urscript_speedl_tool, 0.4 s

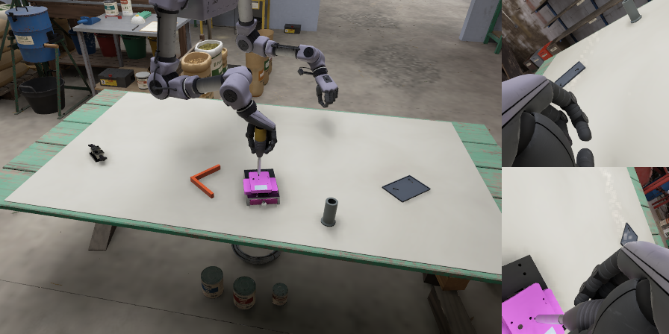R 38 644 1015, -4 95 -30, 91 16 39, 24, tips 14 25 124, 22 64 125, 5 64 125, -12 59 122, -31 59 109. L 333 706 1463, 7 98 -16, -39 18 91, 0, tips 15 -35 108, 22 -58 109, 5 -43 74, -11 -40 66, -27 -38 59. Base. Camera 827, 1 58 82, 100 -1 0

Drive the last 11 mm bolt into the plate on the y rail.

speedl(in_tool([0.003, 0.001, 0.010, 0.01, 0.00, 0.02]), a=5) # right
rq_move(232) # right
set_thumb([0.000, 0.000, 0.000]) # right
set_index([0.000, 0.000, 0.000]) # right
set_middle([0.000, 0.000, 0.000]) # right
set_ring([0.000, 0.000, 0.000]) # right
set_little([0.000, 0.000, 0.000]) # right
speedl(in_tool([0.000, 0.000, 0.000, 0.00, 0.00, 0.00]), a=5) # left
rq_move(254) # left
set_thumb([0.000, 0.000, 0.000]) # left
set_index([0.000, 0.000, 0.000]) # left
set_middle([0.000, 0.000, 0.000]) # left
set_ring([0.000, 0.000, 0.000]) # left
set_little([0.000, 0.000, 0.000]) # left
set_base([0.000, 0.000, 0.000])
